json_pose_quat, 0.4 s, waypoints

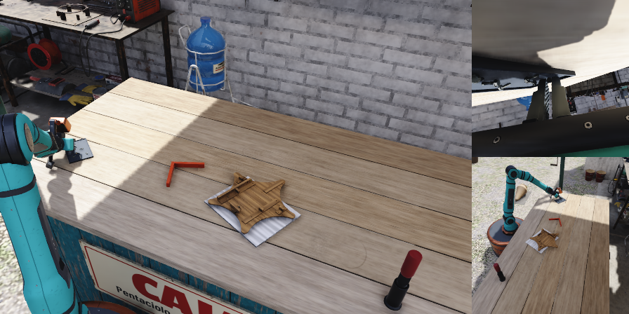R 655 498 778, 75 33 -57, -40 92 0, 6. Base. Camera -267 -667 1732, 73 32 -61, 41 -91 2
{"arm": {"position": [0.655, 0.498, 0.778], "rotation": [0.455, -0.179, 0.867, 0.096], "gripper": 0.006}, "base": [0.000, 0.000, 0.000]}

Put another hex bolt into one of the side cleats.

{"arm": {"position": [0.656, 0.494, 0.787], "rotation": [0.450, -0.180, 0.870, 0.095], "gripper": 0.000}}
